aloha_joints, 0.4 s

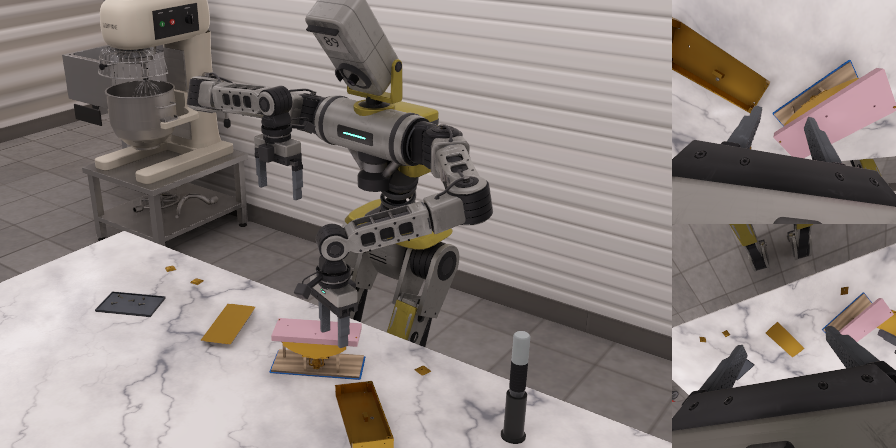R joints 108 22 -84 109 -70 96 -90, 340 -28 322, 0 0 -100, 0 100 0, 110. L joints 89 52 -100 88 -90 78 22, 489 289 125, 1 0 -100, -25 -97 0, 60. Torso joints 407. Base. Camera 1530 1322 1031, -65 -64 -41, -69 72 -2
[1.546, 0.900, -1.752, 1.539, -1.578, 1.362, 0.388, 0.55, 1.886, 0.376, -1.460, 1.900, -1.214, 1.683, -1.577, 1.00, 0.407, 0.000, 0.000, 0.000]

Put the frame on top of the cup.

[1.559, 0.915, -1.804, 1.355, -1.525, 1.333, 0.706, 0.27, 1.896, 0.374, -1.451, 1.890, -1.202, 1.693, -1.580, 1.00, 0.401, 0.000, 0.000, 0.000]
